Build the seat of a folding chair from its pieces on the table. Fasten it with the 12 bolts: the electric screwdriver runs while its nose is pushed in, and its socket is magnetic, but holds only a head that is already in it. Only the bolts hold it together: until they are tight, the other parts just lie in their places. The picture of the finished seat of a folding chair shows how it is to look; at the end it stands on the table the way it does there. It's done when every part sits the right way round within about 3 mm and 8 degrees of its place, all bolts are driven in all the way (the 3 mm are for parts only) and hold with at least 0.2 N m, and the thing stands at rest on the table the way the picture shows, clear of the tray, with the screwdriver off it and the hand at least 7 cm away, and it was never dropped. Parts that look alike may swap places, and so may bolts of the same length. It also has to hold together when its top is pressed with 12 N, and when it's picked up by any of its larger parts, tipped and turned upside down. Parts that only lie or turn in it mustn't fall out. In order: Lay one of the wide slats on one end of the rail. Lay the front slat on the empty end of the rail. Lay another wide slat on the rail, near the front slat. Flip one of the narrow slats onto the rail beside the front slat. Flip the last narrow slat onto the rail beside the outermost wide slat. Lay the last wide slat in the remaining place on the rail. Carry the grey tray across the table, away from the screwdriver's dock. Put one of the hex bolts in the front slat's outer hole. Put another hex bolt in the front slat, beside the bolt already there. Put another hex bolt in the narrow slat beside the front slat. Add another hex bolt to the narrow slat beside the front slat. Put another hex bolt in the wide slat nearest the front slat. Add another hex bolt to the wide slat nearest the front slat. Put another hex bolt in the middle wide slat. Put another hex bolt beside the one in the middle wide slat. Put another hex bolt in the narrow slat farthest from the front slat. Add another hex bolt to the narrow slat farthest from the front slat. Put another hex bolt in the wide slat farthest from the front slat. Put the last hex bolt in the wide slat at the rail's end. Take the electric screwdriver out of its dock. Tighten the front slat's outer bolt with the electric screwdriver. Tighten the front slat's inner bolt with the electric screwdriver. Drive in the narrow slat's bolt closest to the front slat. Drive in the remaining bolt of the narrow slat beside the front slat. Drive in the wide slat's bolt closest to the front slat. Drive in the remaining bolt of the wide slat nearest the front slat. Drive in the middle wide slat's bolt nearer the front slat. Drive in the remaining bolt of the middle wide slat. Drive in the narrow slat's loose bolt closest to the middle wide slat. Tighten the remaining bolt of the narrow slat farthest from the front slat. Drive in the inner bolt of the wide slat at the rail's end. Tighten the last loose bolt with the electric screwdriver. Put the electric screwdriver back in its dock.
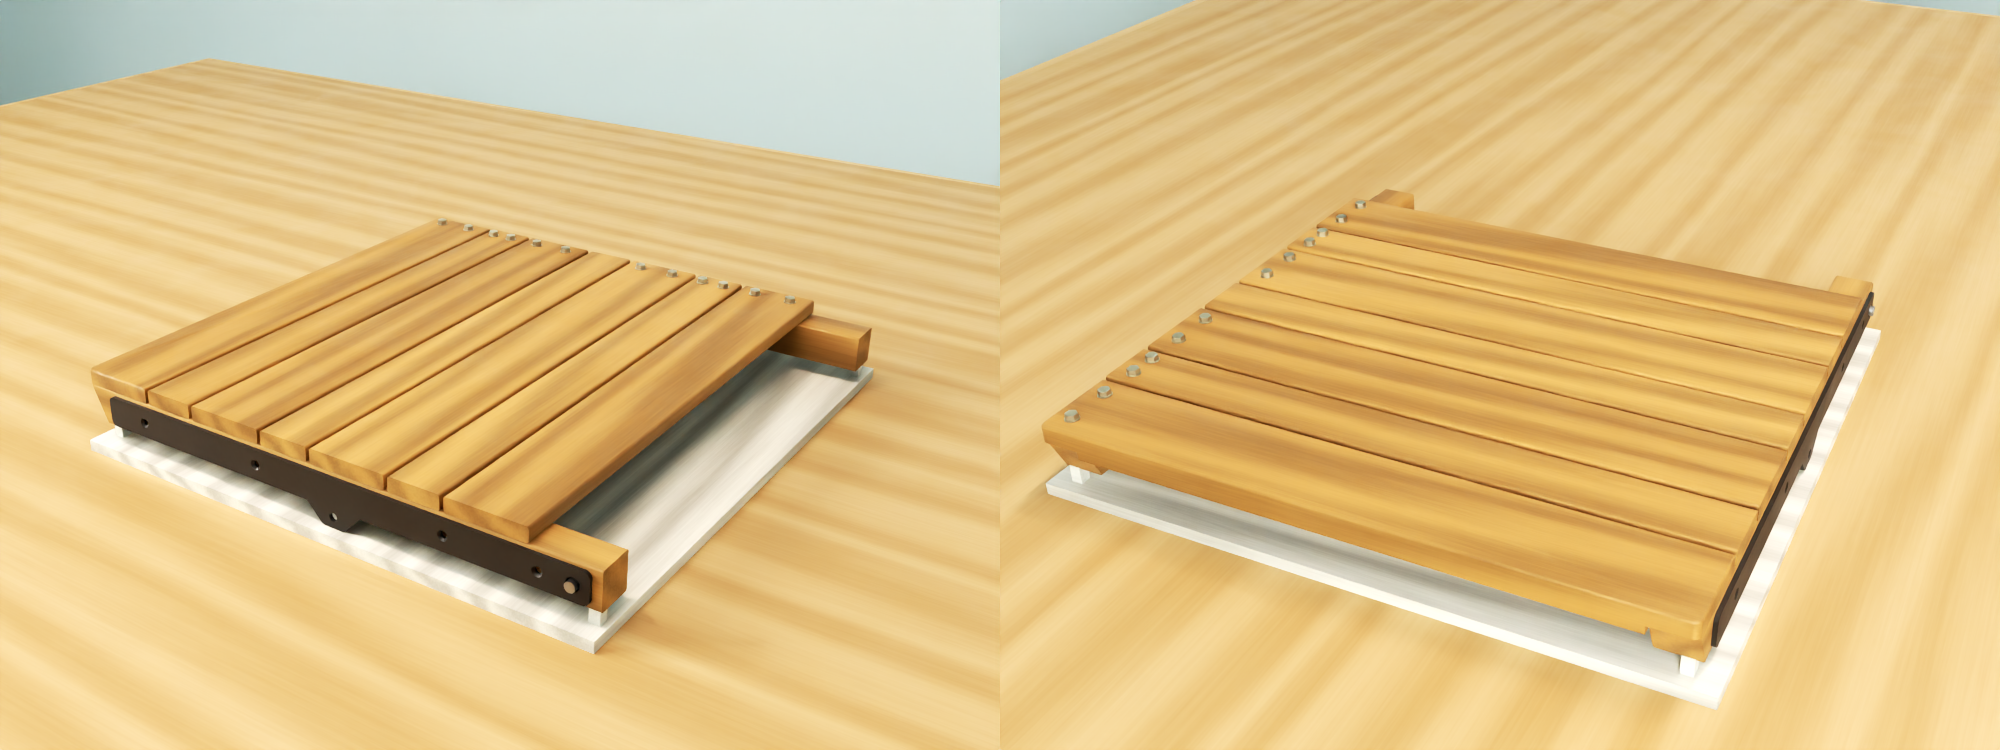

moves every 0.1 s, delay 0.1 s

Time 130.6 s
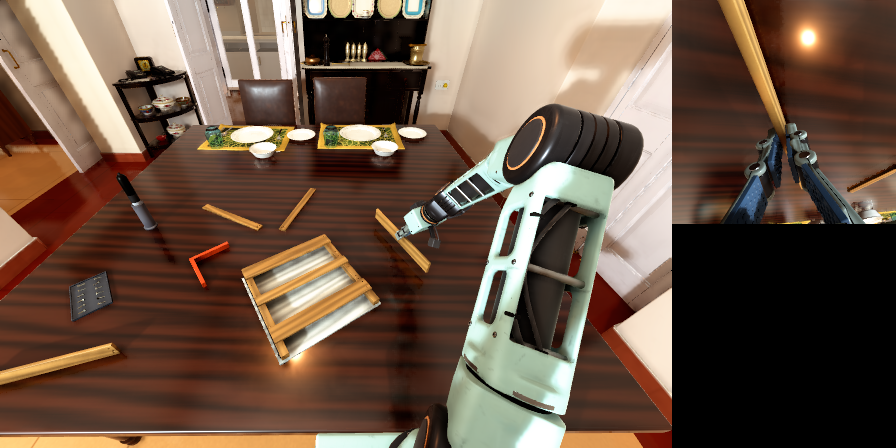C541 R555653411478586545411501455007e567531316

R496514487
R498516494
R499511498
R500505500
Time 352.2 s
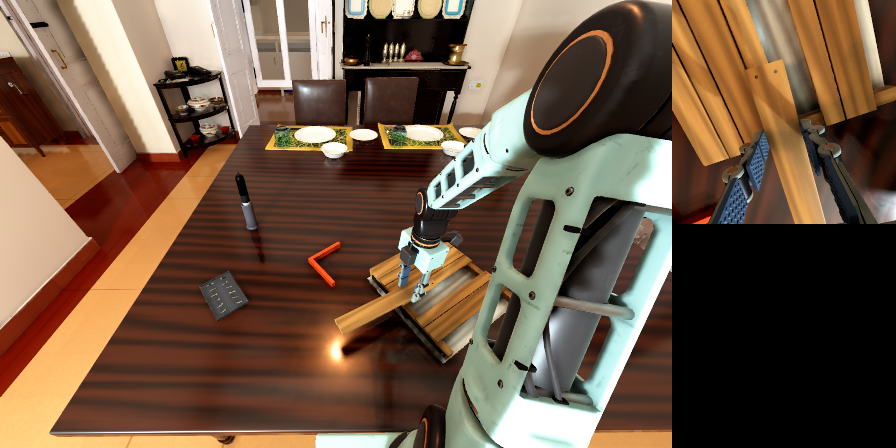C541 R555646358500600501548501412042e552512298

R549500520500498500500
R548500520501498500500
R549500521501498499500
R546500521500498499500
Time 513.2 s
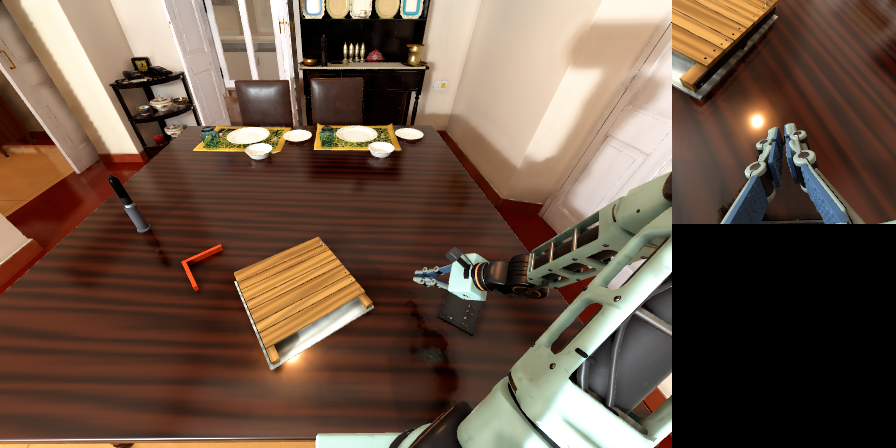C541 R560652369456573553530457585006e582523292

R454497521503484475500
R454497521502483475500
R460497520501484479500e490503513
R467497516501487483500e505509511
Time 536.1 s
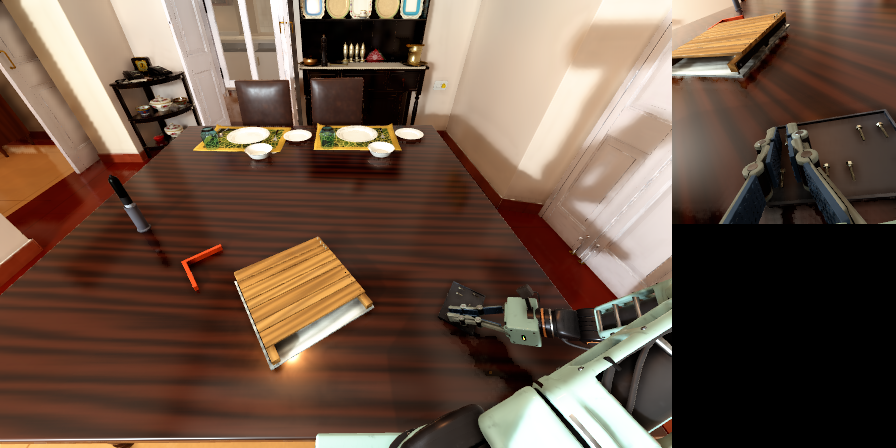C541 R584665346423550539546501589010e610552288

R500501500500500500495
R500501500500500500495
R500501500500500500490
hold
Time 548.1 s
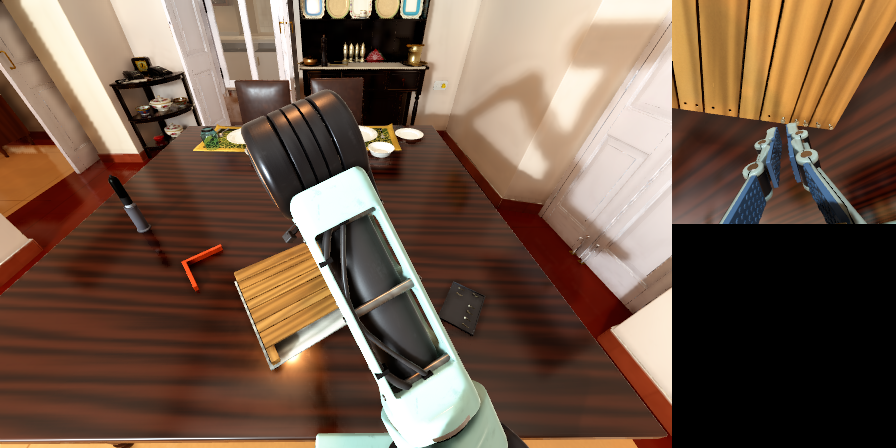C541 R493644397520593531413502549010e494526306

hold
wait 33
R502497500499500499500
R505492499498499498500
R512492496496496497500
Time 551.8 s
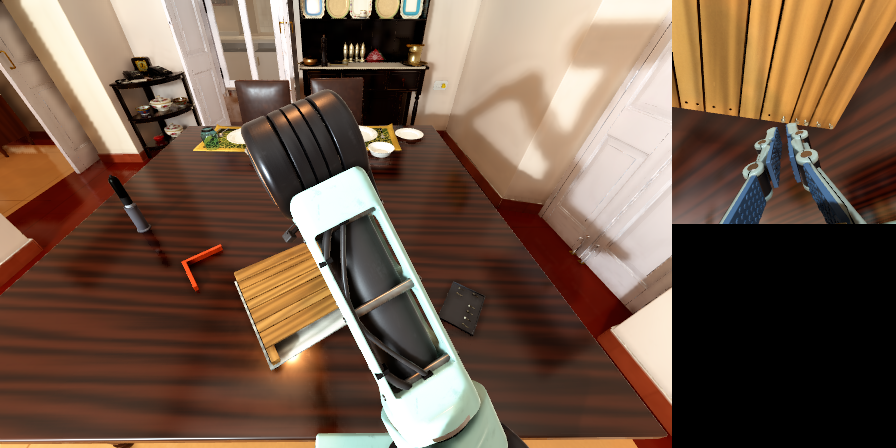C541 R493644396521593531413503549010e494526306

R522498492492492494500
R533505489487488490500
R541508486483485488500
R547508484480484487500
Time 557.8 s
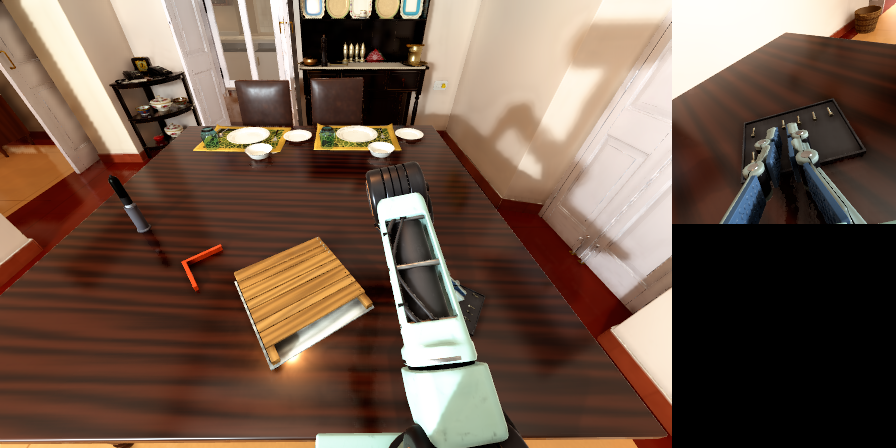C541 R590663362570550450442500419010e526561342

R513503491
R507504495
R503504498
R500503500
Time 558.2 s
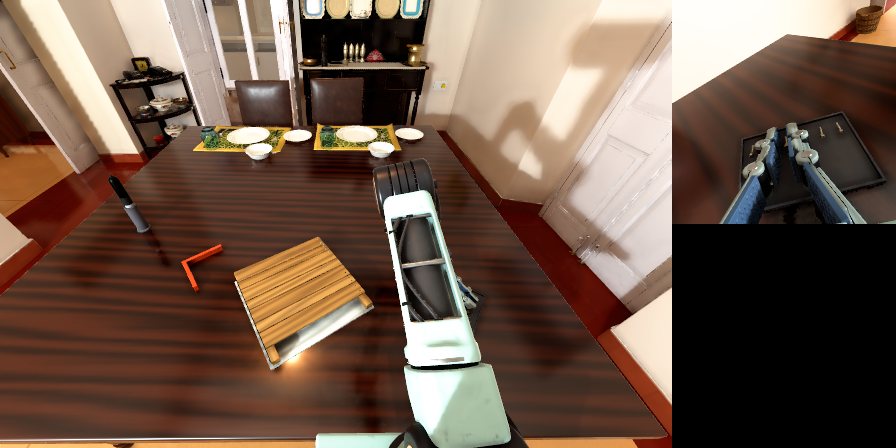C541 R596664358570550450442500419010e528560342

R499503501
R499503501
R500503500
R500503500
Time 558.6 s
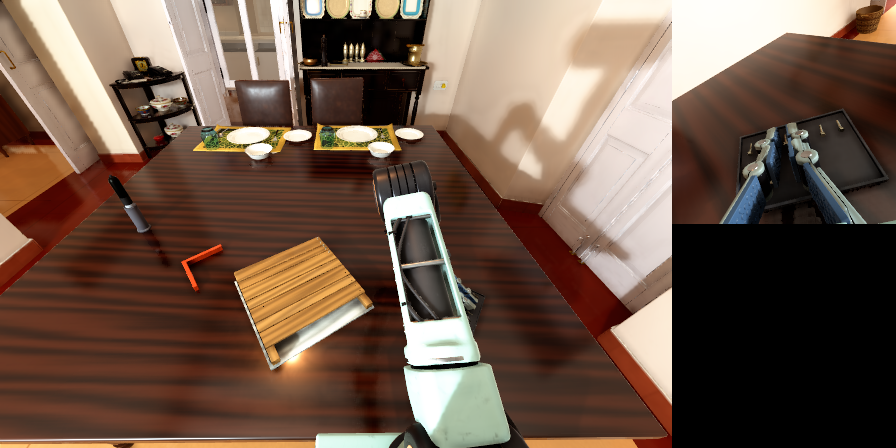C541 R596665358570550450442500419010e528561342

hold
hold
R500501500500500500495
R500501500500500500495
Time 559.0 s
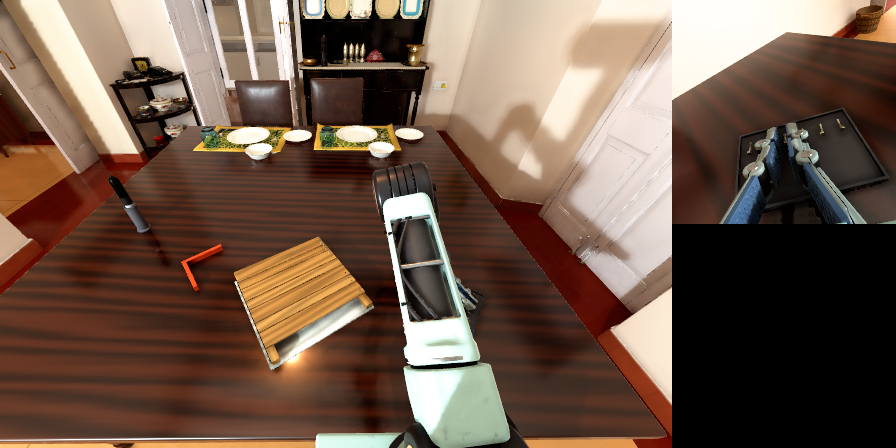C541 R596666358571550450442500419007e528561342

R500501500500500500493
hold
hold
hold
hold
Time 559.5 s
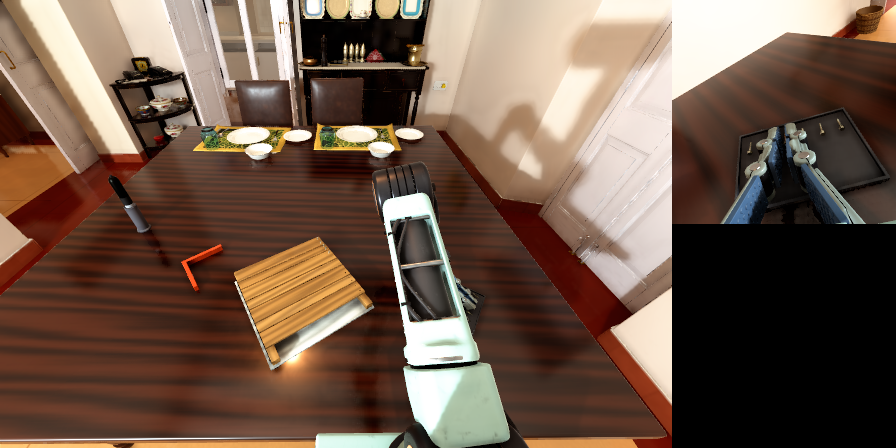C541 R596666358571550449442500419006e528561342

hold
hold
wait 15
R500499500
R500491500
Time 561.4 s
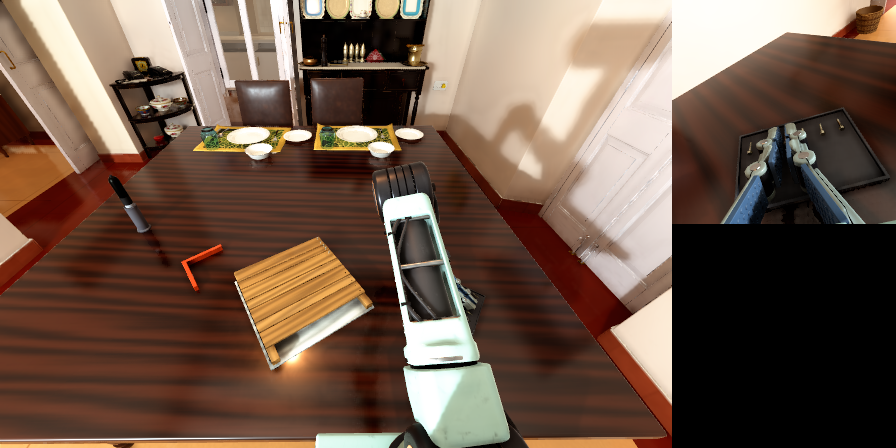C541 R596666358571550449442500419006e528561342

R498481500500500501500
R493474503501500503500
R486473506501500506500
R475480510501498512500
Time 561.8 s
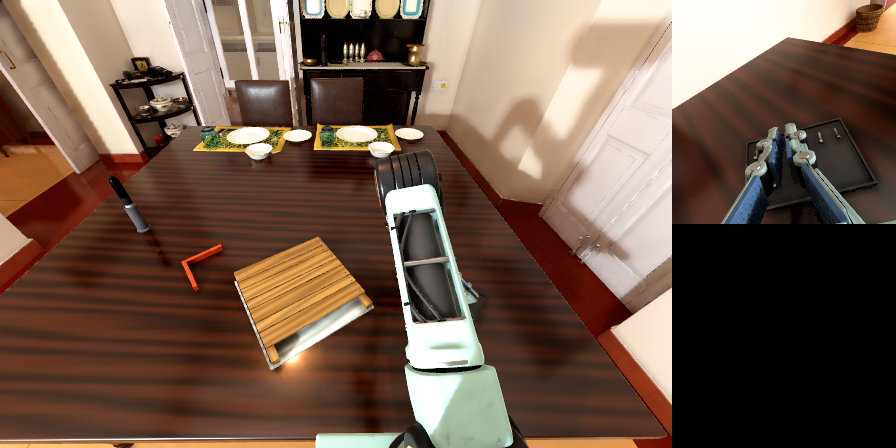C541 R594657359569553450442499418006e528555340

R464489514501497517500
R457493517502496520500
R453495519503495522500
R453496519504494523500
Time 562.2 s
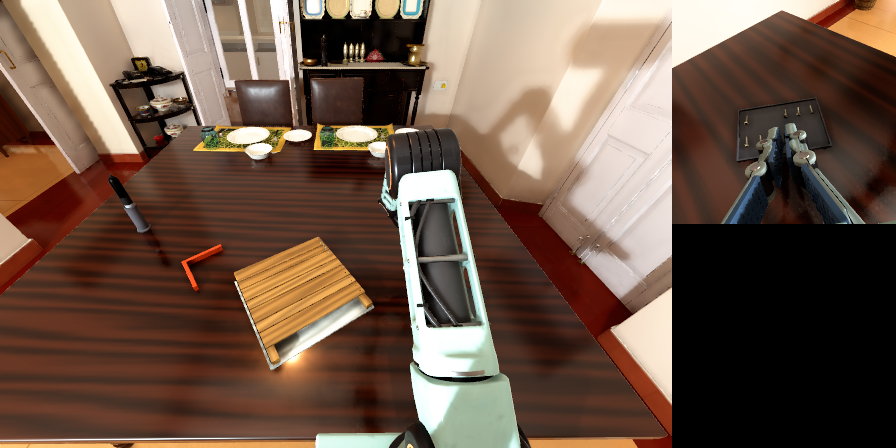C541 R578652365556570455448487415006e530544334

R453497519504494522500
R453497519505494522500
R452496519505493522500
R452496519506493522500
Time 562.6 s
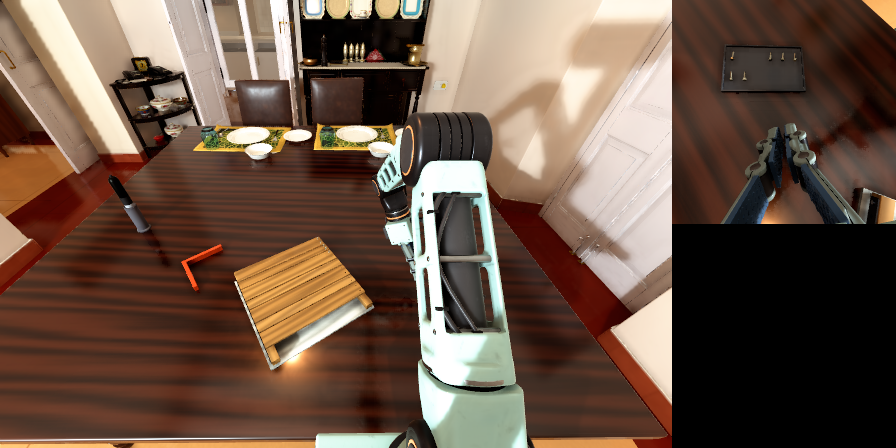C541 R554650374531589466465478409006e535534328

R453496519507493521500
R452496520508493521500
R452496519508492521500
R453497519508492520500
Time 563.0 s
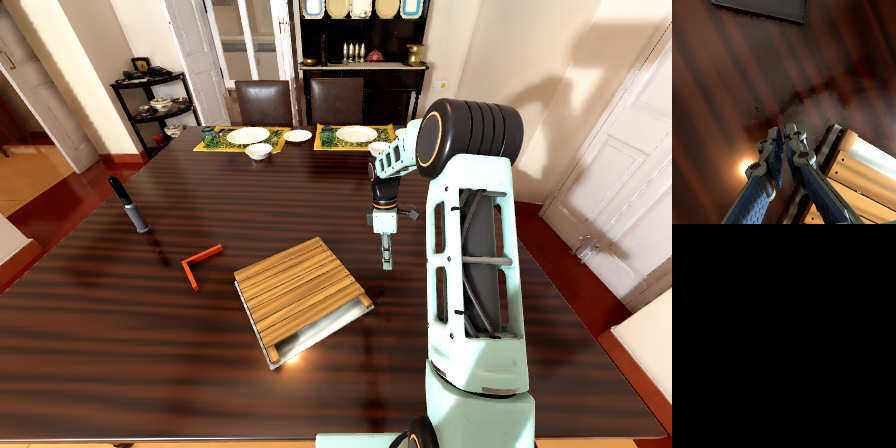C541 R533648382506597478483480404006e540531325

R454496519509492520500
R454496520510492520500
R454496520510492520500
R458497517510493517500
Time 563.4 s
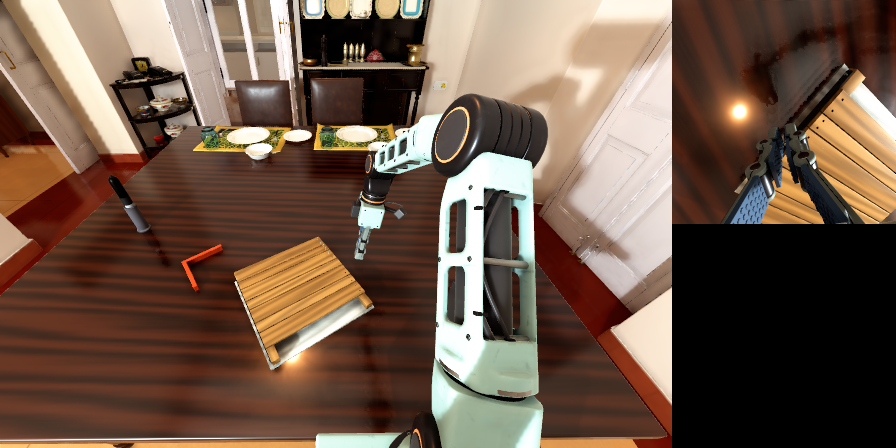C541 R515646389483598489498489401006e544531324

R464498514509494514500
R473499510507496511500
R481499508505497508500
R491499505
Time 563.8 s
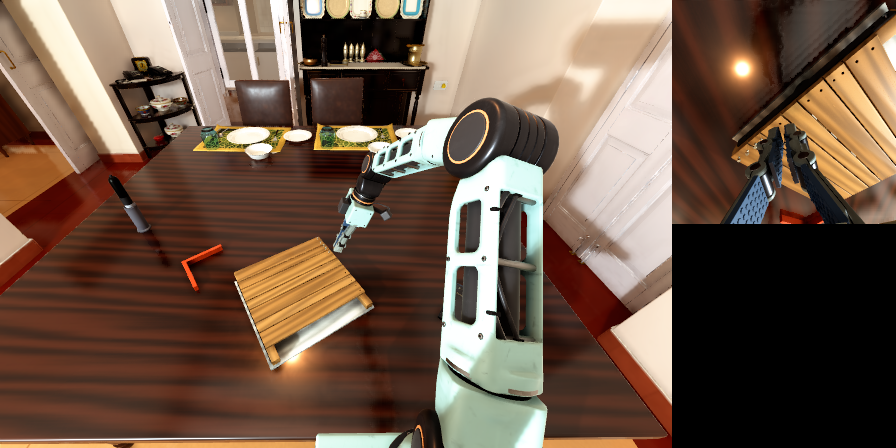C541 R501645395464593499508502400006e549533325

R497500501501500502500
hold
hold
hold
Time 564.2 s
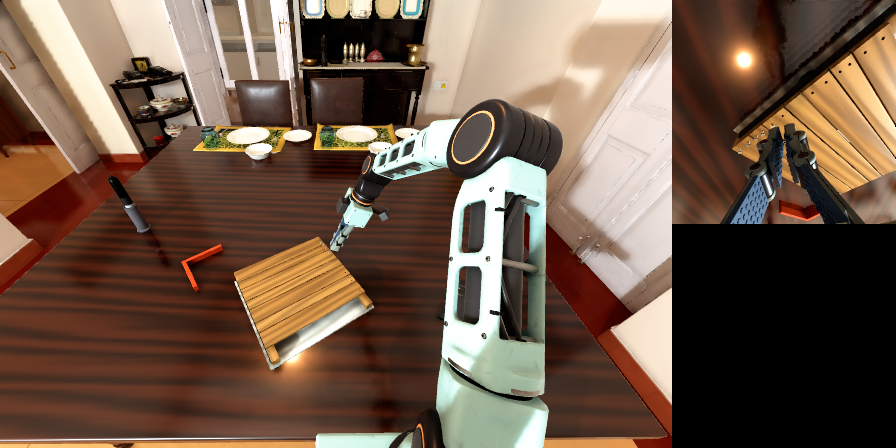C541 R500644395462593500507503400006e550533325

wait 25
R500502501
R501509501
R502516500
R502517500
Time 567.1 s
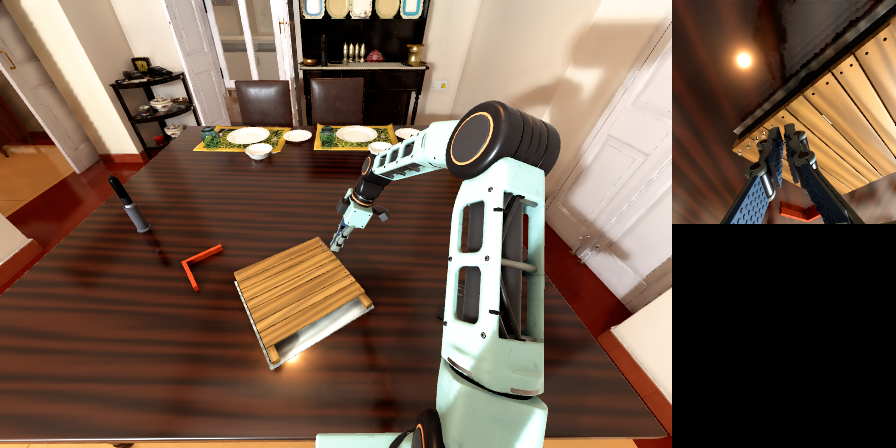C541 R500646396462593499508503400006e550534326

R501513501
R501508500
R500503500
hold
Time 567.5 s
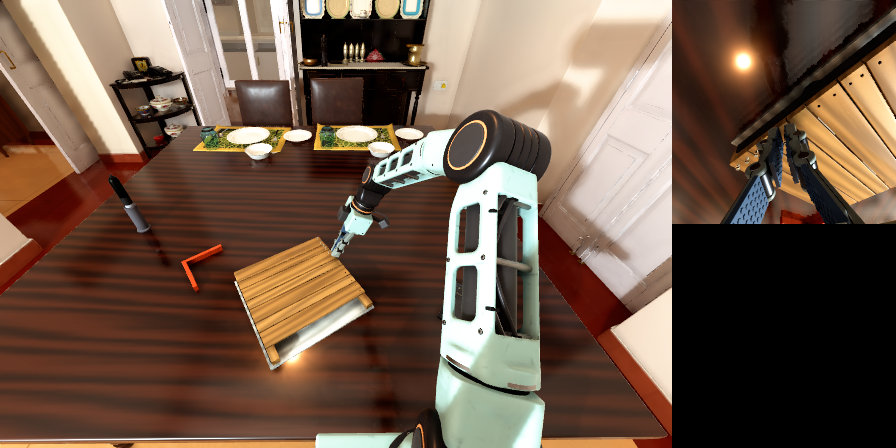C541 R501652395462593499508502400006e551537328

R500500500
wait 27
R500501500
R500503500
R500504500
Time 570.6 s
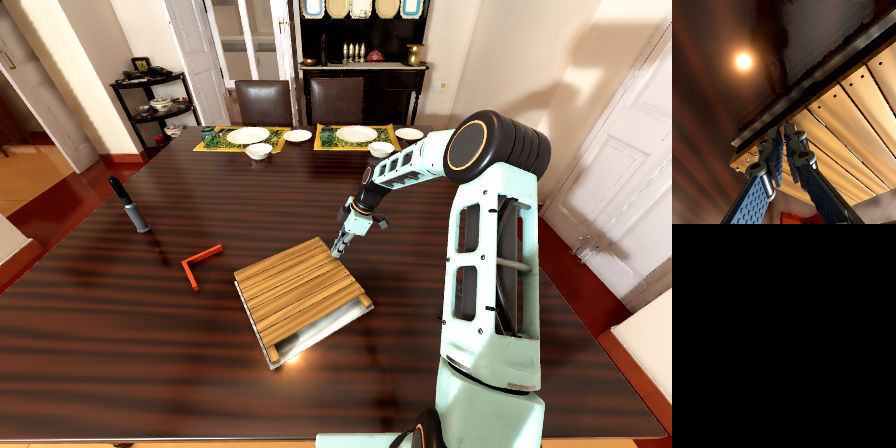C541 R501653396462593500507503400006e551538328

R500503500
R500502500
R500502501
R499502501
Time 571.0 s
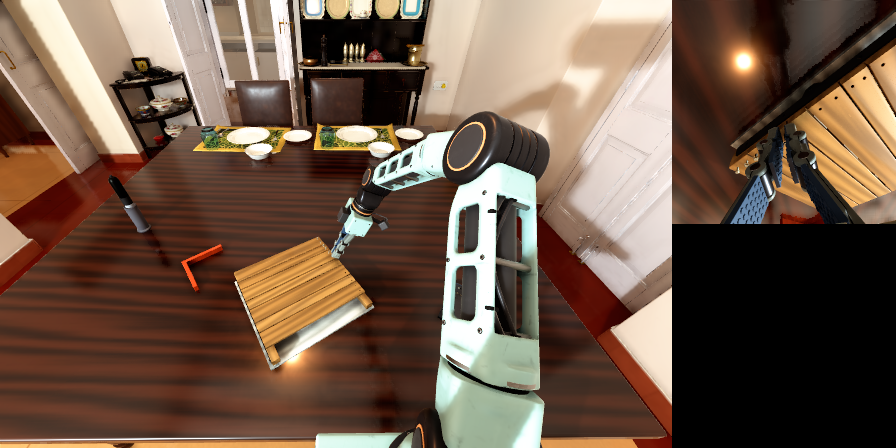C541 R501653396462593500508503400006e551538329

R499502500
R499502499
R499502498
hold
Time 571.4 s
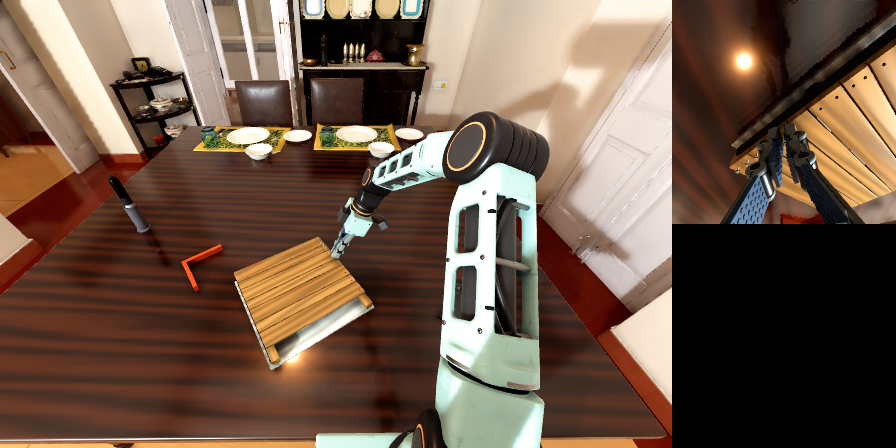C541 R500653396462593500507503400006e551538328

R500501498
R501502499
hold
R501500501
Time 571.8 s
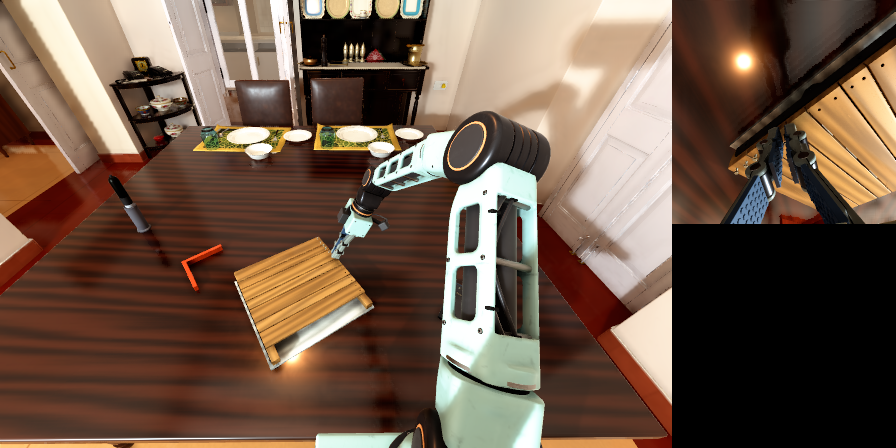C541 R501654395462593500507503400006e551538328

hold
R500501501
hold
R499502501
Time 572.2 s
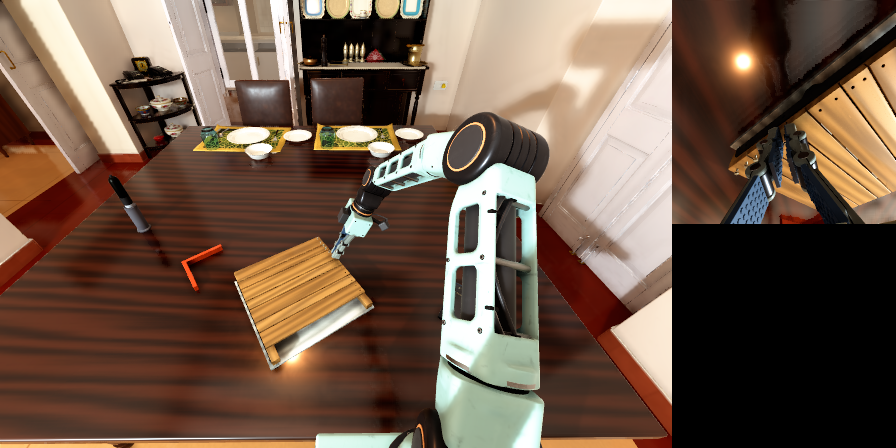C541 R501654395462593499508502400006e551538329

R499501500
hold
R500500500
hold
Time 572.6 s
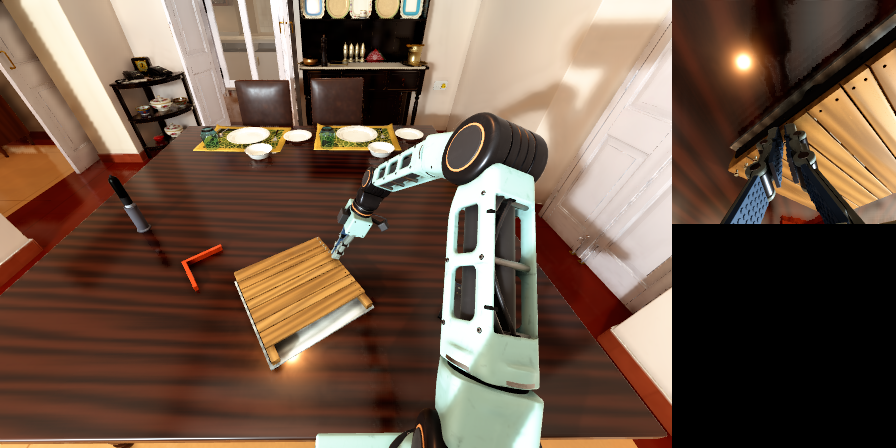C541 R501654395463593499508502400006e551538329

hold
Re507504501
hold
hold
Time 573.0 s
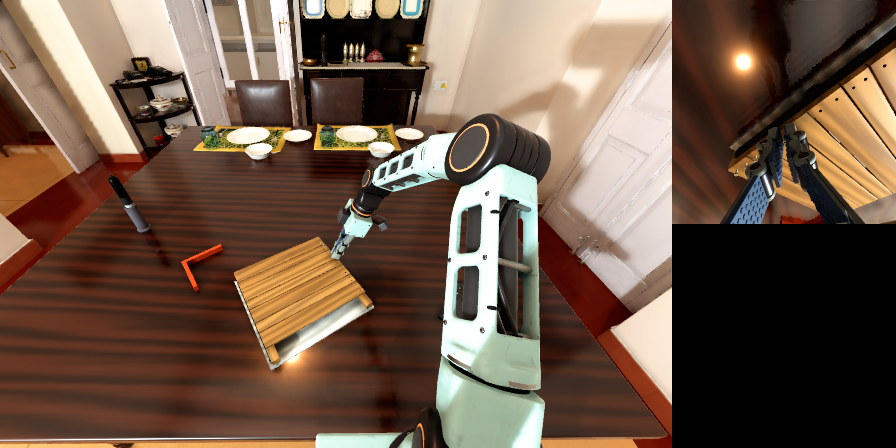C541 R500654395463593499508502400006e552539329

hold
R500500500500500500514
R500500500500500500504
R500499500
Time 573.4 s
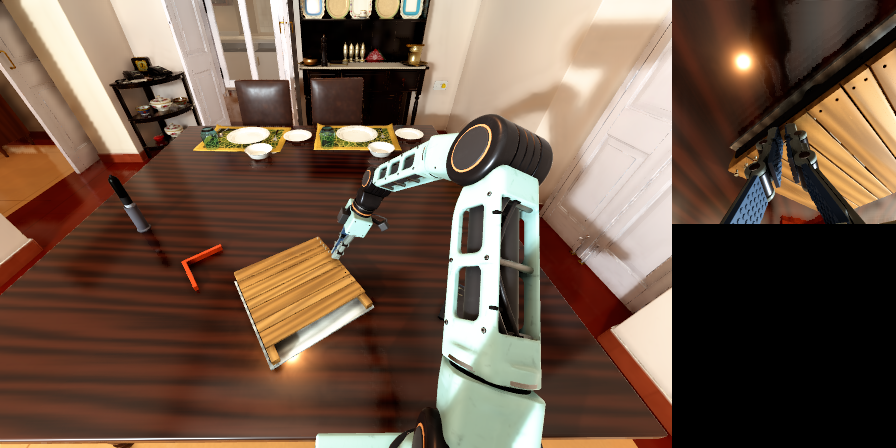C541 R501654395462593499508502400010e552539329

R500490500
R500480500
R500476499
R499480499
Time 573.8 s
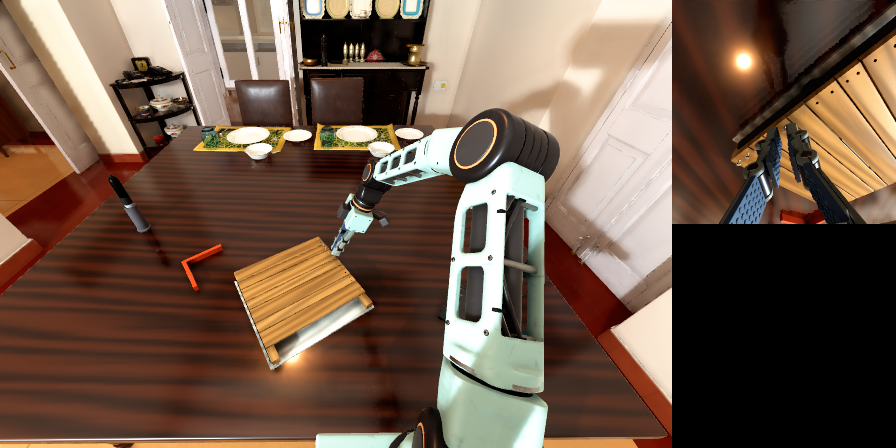C541 R501647395462593500507503400010e552535326

R499488500
hold
hold
hold
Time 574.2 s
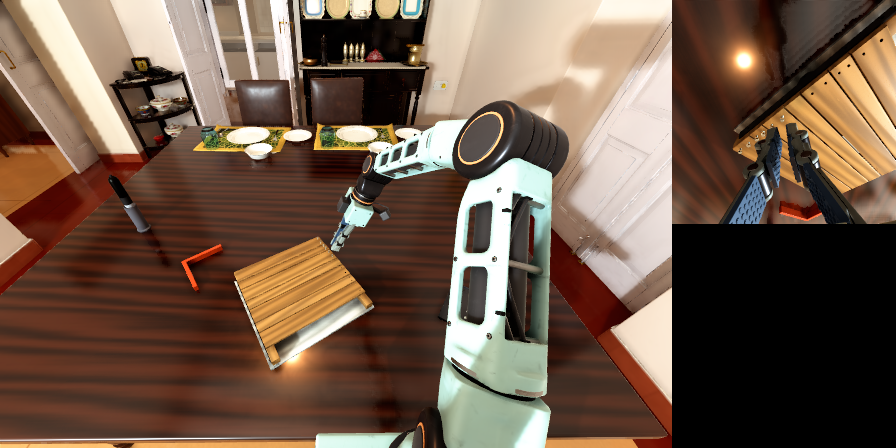C541 R500644395462593499508502400010e552534325

hold
hold
hold
hold
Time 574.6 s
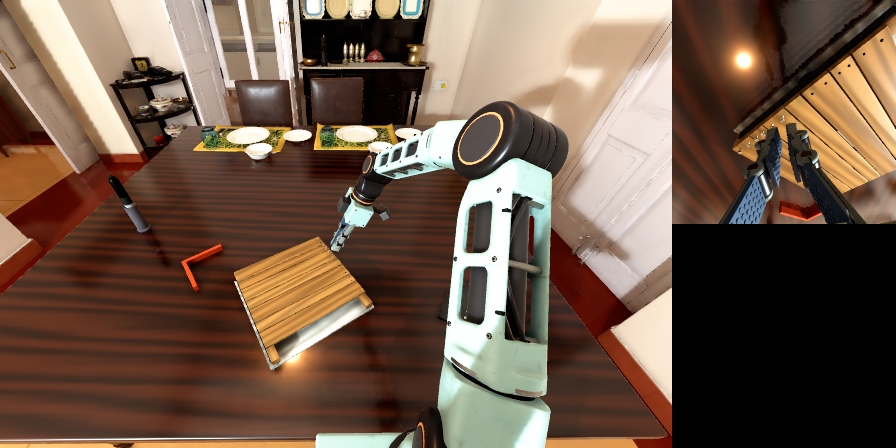C541 R500644395462593499508502400010e552534325

hold
hold
hold
hold
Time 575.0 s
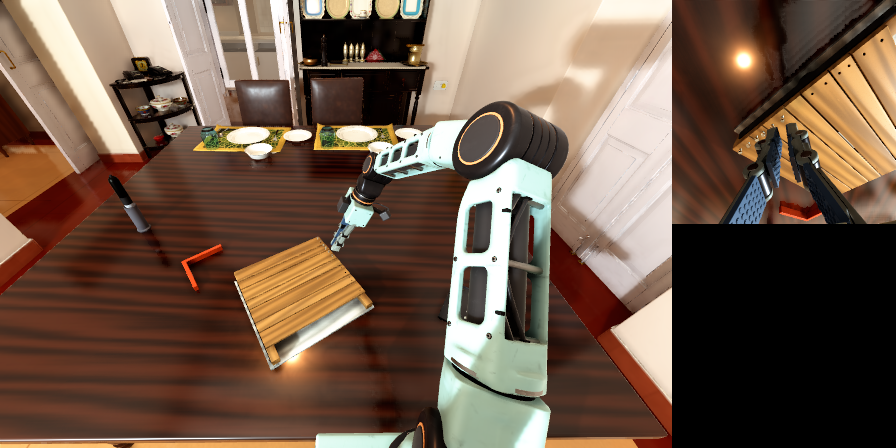C541 R500644395462593499508502400010e552534325

hold
hold
hold
hold
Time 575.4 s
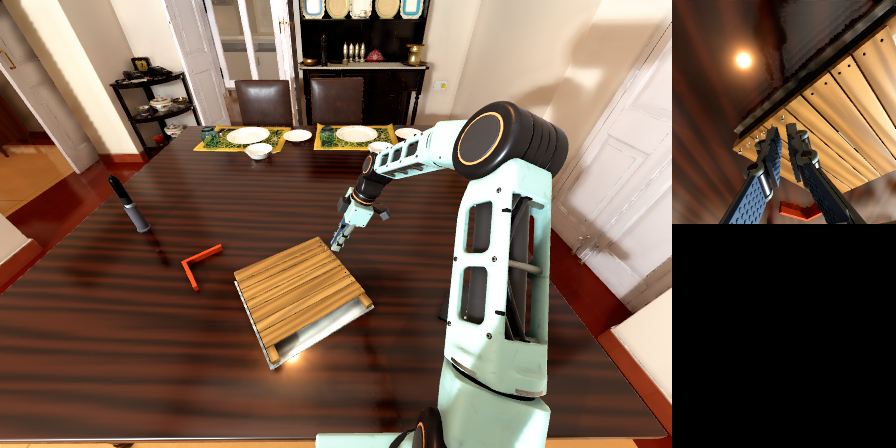C541 R500644395462593499508502400010e552534325

hold
hold
hold
hold
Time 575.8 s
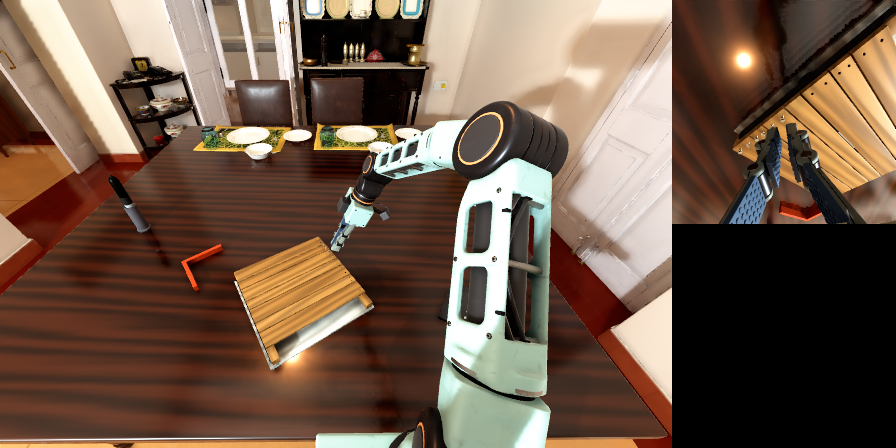C541 R500644395462593499508502400010e552534325

hold
hold
hold
hold
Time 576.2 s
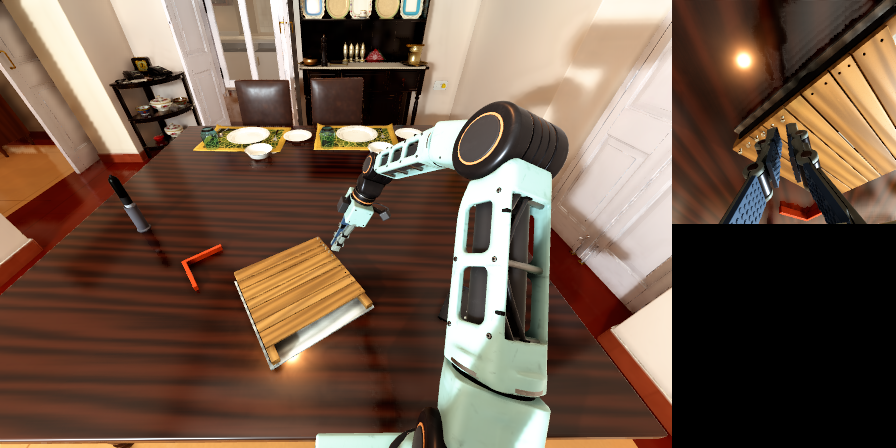C541 R500644395462593499508502400010e552534325

hold
hold
hold
hold
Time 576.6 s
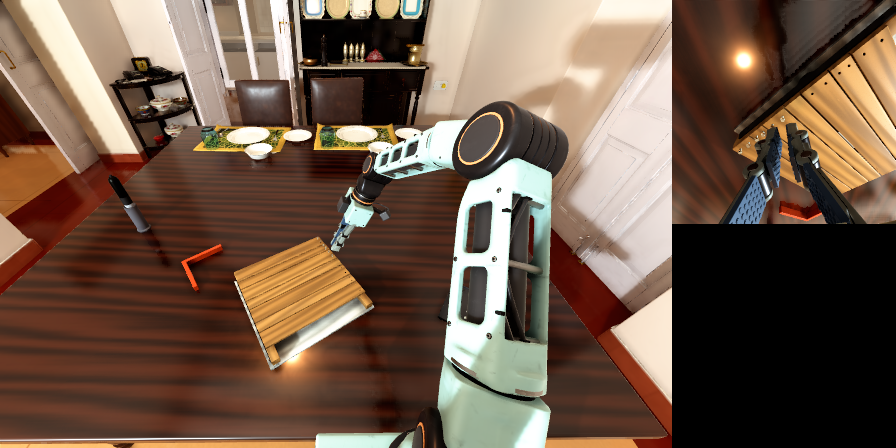C541 R500644395462593499508502400010e552534325

hold
hold
hold
hold
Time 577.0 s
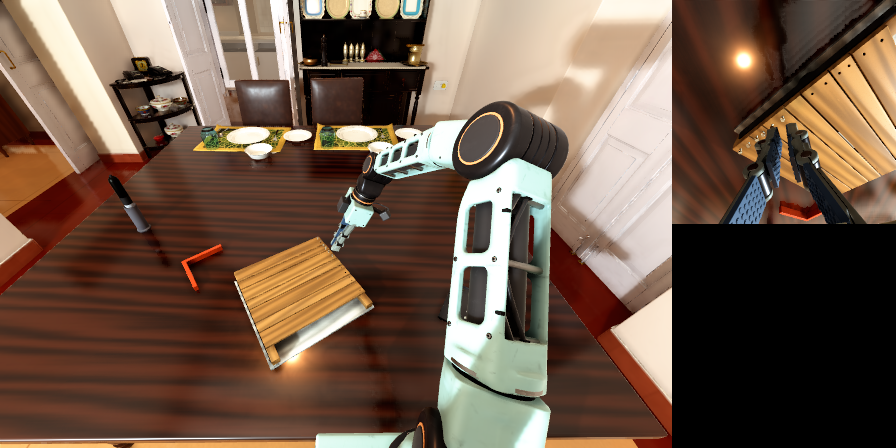C541 R500644395462593499508502400010e552534325

hold
hold
hold
hold
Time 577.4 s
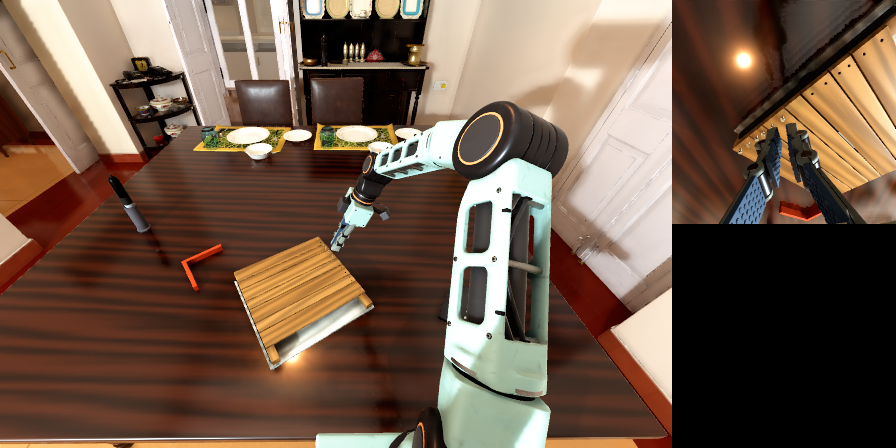C541 R500644395462593499508502400010e552534325

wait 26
R501499500
R504495499499501498500
R508491498498502496500
R518495495495503491500
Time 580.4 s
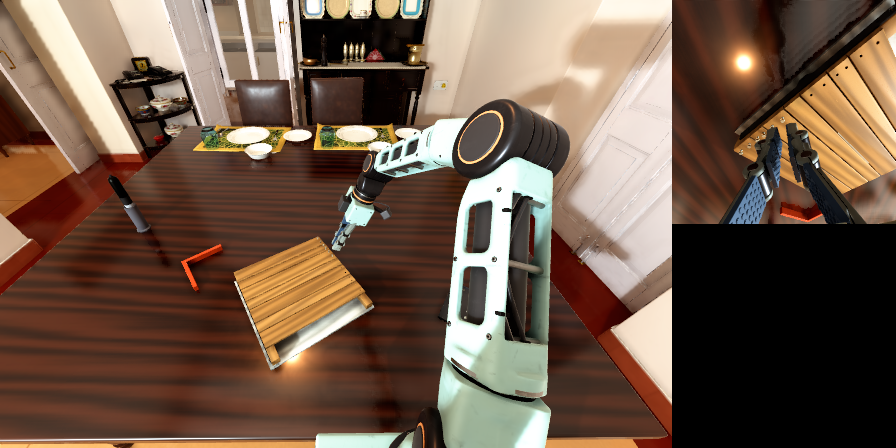C541 R502643395464593499507501400010e552533324

R530503493491505486500
R541508490489508481500
R548510487488510477500
R551509486488510474500
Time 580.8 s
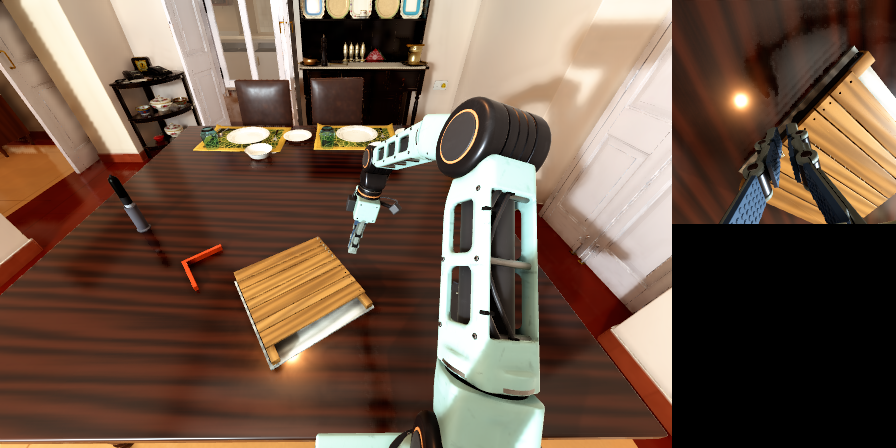C541 R519645391490599487493486401010e544533326

R550509487489510474500
R550509487490510473500
R552509486491509472500
R551508486492509473500
